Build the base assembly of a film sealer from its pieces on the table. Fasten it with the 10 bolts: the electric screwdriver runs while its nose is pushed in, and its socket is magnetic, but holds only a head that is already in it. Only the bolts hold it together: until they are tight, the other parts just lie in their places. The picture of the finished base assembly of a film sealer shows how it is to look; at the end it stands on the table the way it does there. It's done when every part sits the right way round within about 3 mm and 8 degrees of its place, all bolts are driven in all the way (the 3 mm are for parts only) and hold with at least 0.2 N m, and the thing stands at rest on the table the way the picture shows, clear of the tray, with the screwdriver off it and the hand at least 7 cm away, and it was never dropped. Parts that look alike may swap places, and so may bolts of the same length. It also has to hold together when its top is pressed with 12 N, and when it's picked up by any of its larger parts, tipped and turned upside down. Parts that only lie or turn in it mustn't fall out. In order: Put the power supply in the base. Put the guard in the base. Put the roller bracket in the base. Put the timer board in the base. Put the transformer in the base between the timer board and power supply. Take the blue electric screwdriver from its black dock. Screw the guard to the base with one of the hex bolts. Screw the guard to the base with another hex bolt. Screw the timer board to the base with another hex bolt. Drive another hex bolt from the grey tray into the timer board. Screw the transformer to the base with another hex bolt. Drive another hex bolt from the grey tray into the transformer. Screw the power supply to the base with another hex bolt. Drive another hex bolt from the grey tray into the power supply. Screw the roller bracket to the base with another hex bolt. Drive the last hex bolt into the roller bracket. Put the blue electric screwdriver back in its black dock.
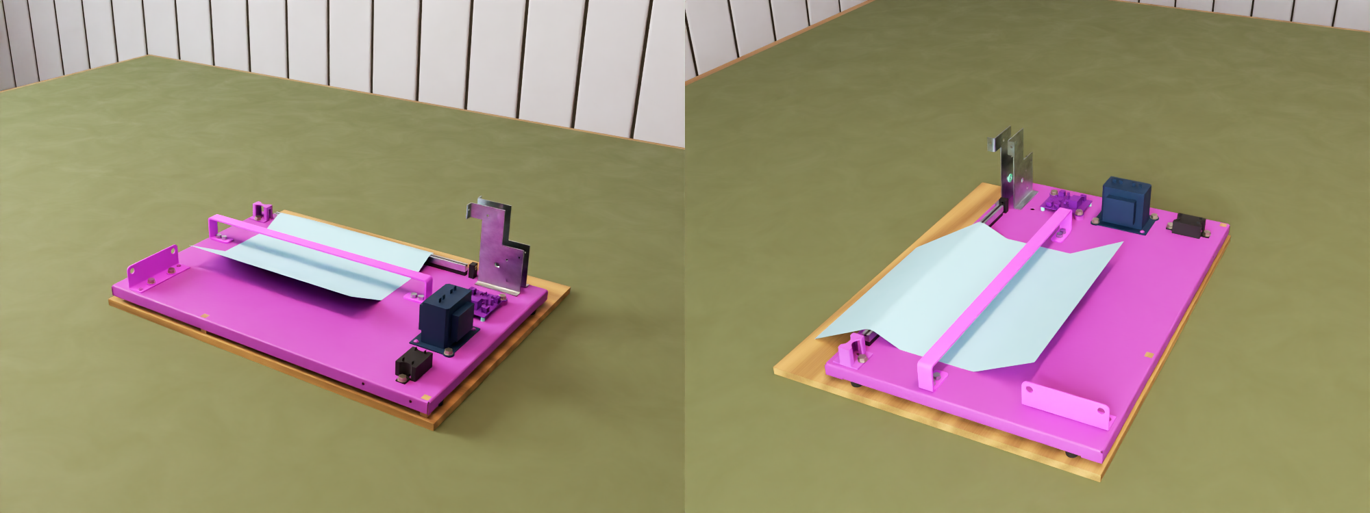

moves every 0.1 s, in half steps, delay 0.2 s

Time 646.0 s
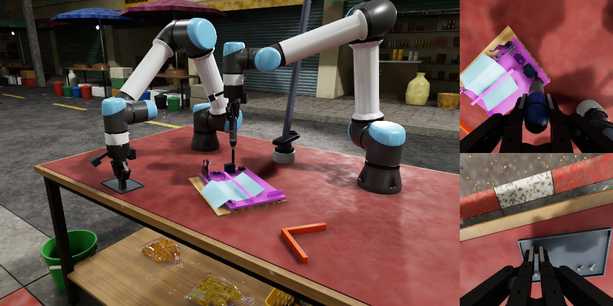C518 R405620509500600500435500576006 L504576548500600499524501597029

R501488510 L502508502
R502494516
R502502518
R502504516 L500506500502500500500
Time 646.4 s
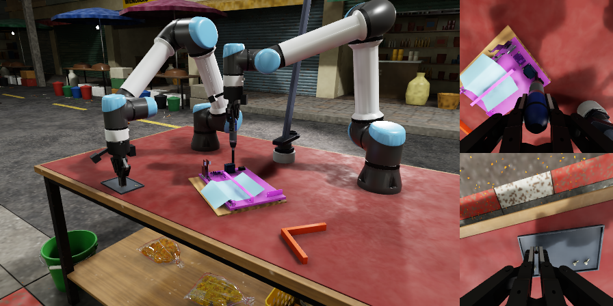C518 R405617510500600500435500576006 L504576549500600499524501597029

R503508510
R501510504
R500510502 L502508500
R498508500
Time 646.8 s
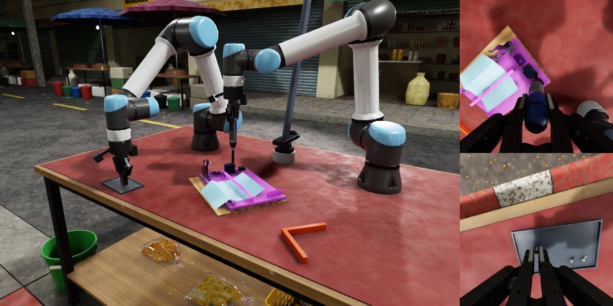C518 R405619513500600500435500576006 L504576549500600500524500597029

R498506500
hold
hold
R500500500 L500508500
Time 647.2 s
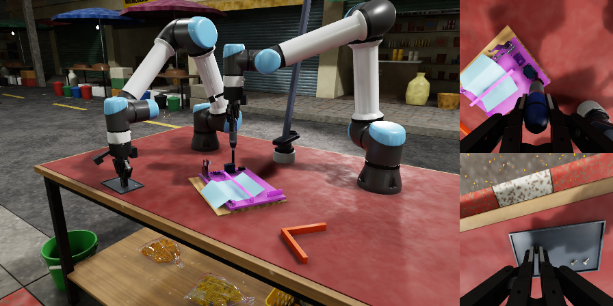C518 R405620513500600500435500576006 L504577549500600500524501597029

hold
R500502500500500500515
R500500500500500500506
hold
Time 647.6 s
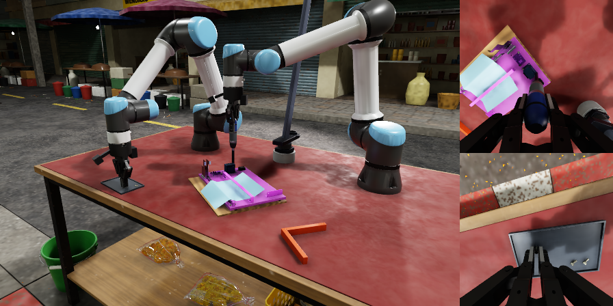C518 R405620513500600500435500576007 L504577549500600500524500597029

R500500500
hold
hold
hold
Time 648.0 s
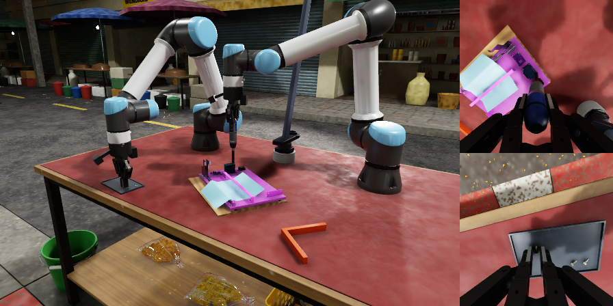C518 R405620513500600500435500576012 L504577549500600500524500597029

L502506502
hold
R502496500
R502492500 L502508500
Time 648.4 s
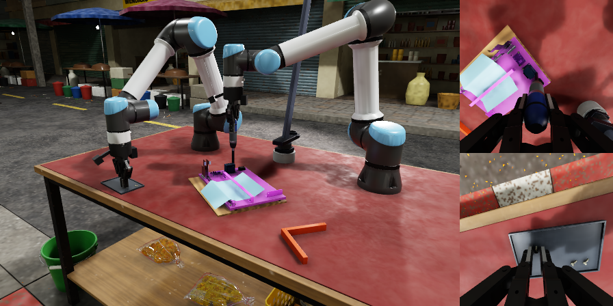C518 R405620513500600500435500576012 L504577549500600499524501597029

R500486498498500504500
R497484496493500509500
R495482495488500513500
R494486497488500513503 L500508500
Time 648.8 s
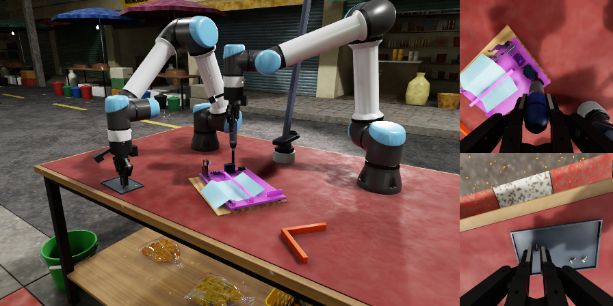C518 R405618513498600498435500576012 L504577549500600499524501597029

R495490495490500513500
R496494498491500511495 L502508500
L502508500
R498500500
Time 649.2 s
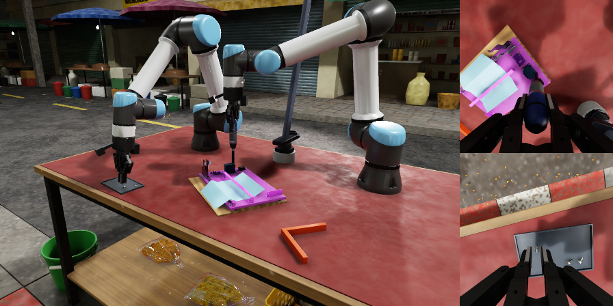C518 R404615512488599490435500576015 L504577549500600500524500597029

hold
hold
hold
hold
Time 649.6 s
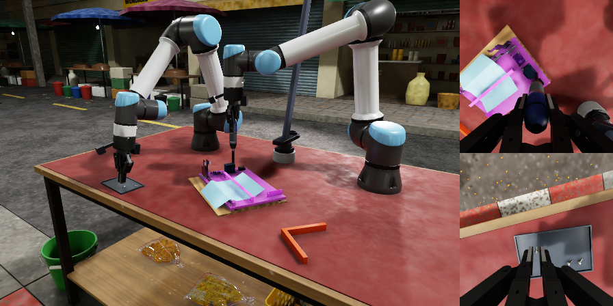C518 R404615512487598488435500576011 L504577549500600500524500597029

hold
L500508500
hold
L500506500
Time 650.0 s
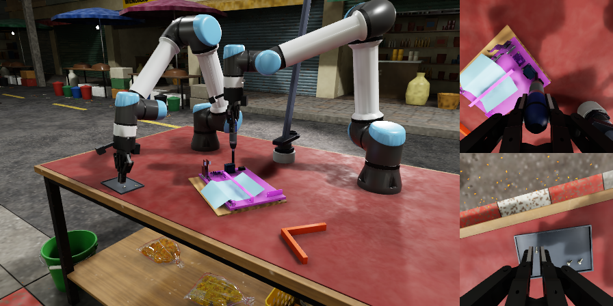C518 R404615512487598488435500576011 L504577549500600500524500597029

hold
hold
hold
hold
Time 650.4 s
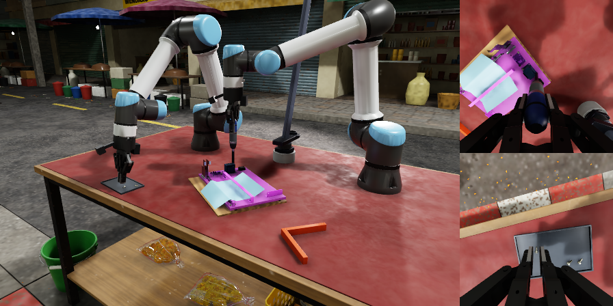C518 R404615512487598488435500576011 L504577548500600500524500597029

hold
hold
hold
hold
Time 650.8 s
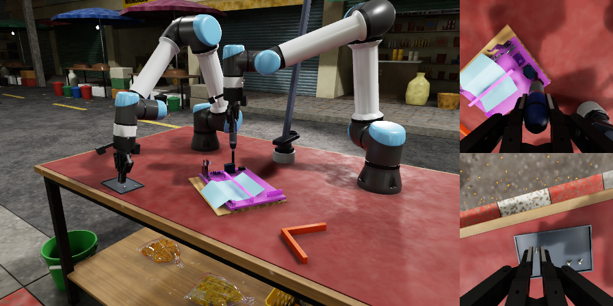C518 R404615512487598488435500576011 L504577548500600500523500597029

hold
hold
hold
hold
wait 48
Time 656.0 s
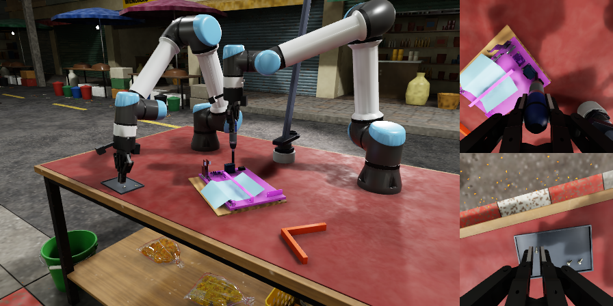C518 R404615512487598488435500576011 L504577548500600500524500597029

hold
hold
hold
hold
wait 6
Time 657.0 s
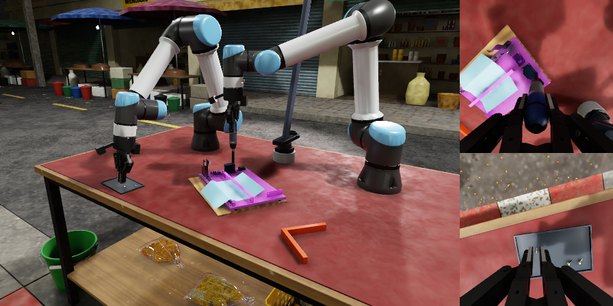C518 R404615512487598488435500576011 L504577548500600500524500597029

hold
hold
hold
hold
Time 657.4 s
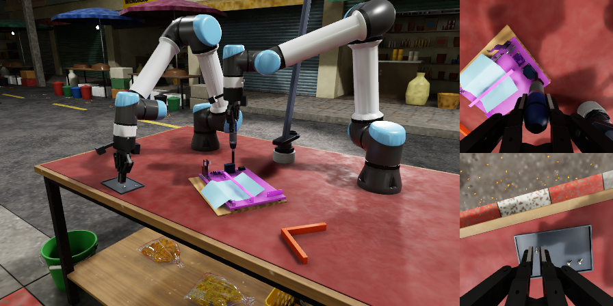C518 R404615512487598488435500576011 L504577548500600500524500597029

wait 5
R500502500 L500504500
R498504498 L502496498
R496508498500502500500 L502494498500498502500
R494514497500504500500 L500494500500494502500
R496516499500504500500 L500492500498492500500
R498516500 L500492500498490500500
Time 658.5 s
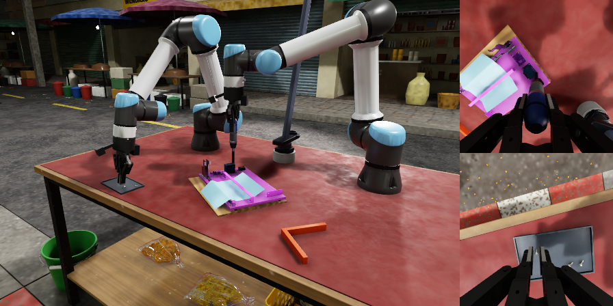C518 R403616512487599489436500577011 L504577548499600500523500597029

R500512498 L500492502500492500500
R500510498 L500488502500496500500
R500508500 L502482502
R498506500 L502478502
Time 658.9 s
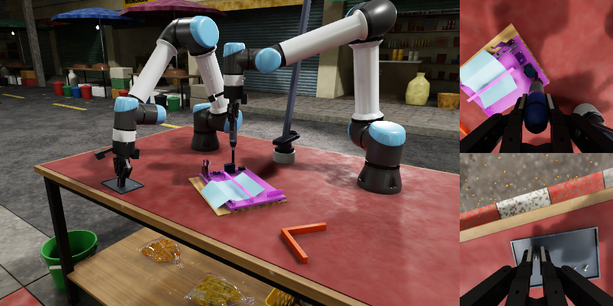C518 R403620512487599489437500578011 L504575549500600500517500599029

R498504500 L502476502
L502476502
L500476500
L500480500
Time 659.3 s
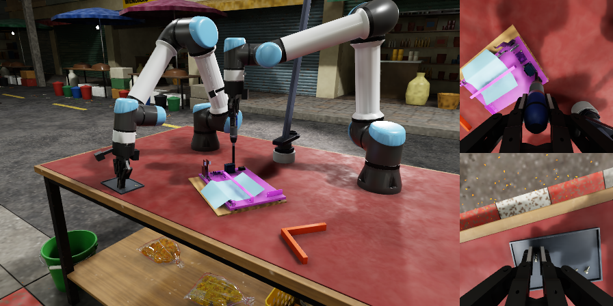C518 R403621512487599489437500578011 L504571549499600499517501599029

L500486500
hold
hold
hold
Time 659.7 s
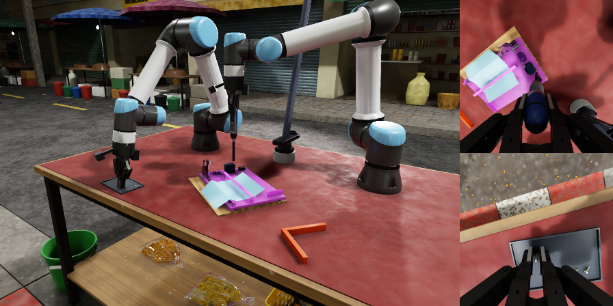C518 R403621512487599489437500578011 L504567549499600499517501599029

hold
hold
hold
hold
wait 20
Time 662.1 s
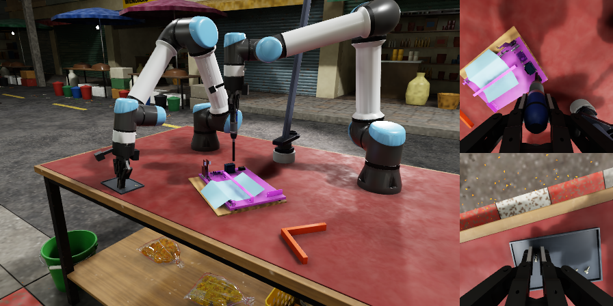C518 R403621512487599489437500578011 L504567549500600499517501599029

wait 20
R500504500500500500495
R500504500500500500495
hold
hold
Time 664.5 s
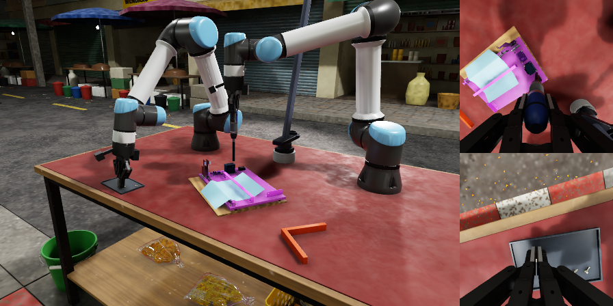C518 R403621512487599489437500578002 L504567549500600499517501599029

hold
hold
hold
hold
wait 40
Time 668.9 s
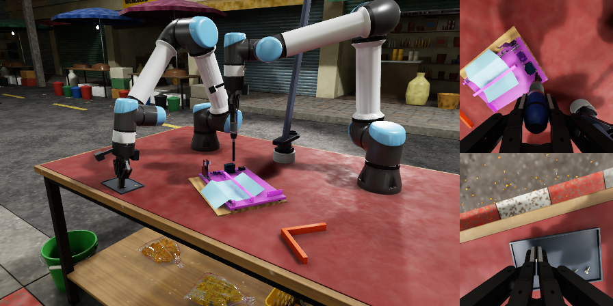C518 R403621512487599489437501578002 L504567549500600499517501599029

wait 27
R500502500 L498498500
R500498500 L498492500
R500490500 L496482499
R502472502500502498500 L488462496
R507460505503504492500 L475446493500502500500
R515452512509506477500 L451438490500504500500
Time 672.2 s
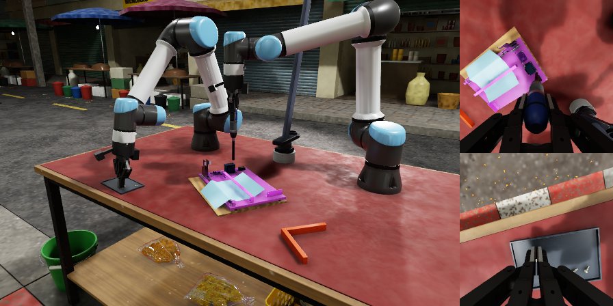C518 R403620512487599489437500578002 L504566549500600499517501599029

R525450523515508462500 L429442485500504500500
R538452531518512452500 L414450479500506500500
R550456537519516446500 L406456478502506500500
R557464540519520444500 L402464479502506500500
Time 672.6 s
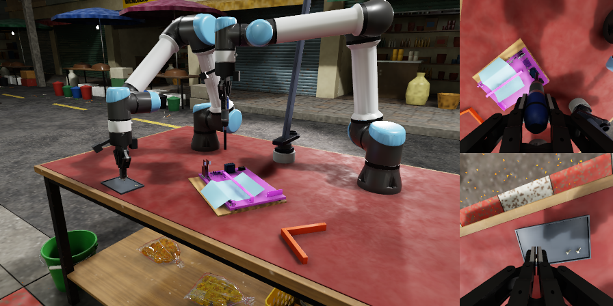C518 R406610514502600495441505580002 L494554547499600499519501598029

R559472540519522444500 L400470481500506500500
R561478542519524444500 L398480477500506502500
R563482544519526444500 L398492475500506502500
R565488543521530444500 L408506478500506502500
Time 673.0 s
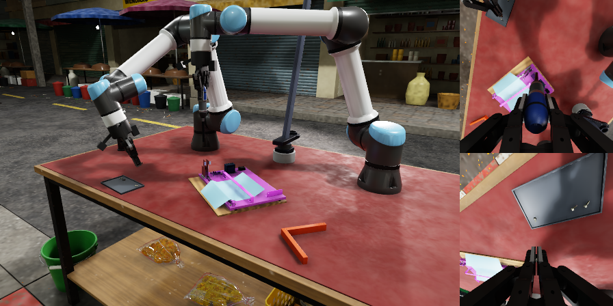C518 R418602523540591505457514589002 L472545542500600500524500597029

R566494539521530446500 L427516487500504500500
R564496534519532446500 L452518494
R561498530519532448500 L476520497
R555504523518528456500 L490510499
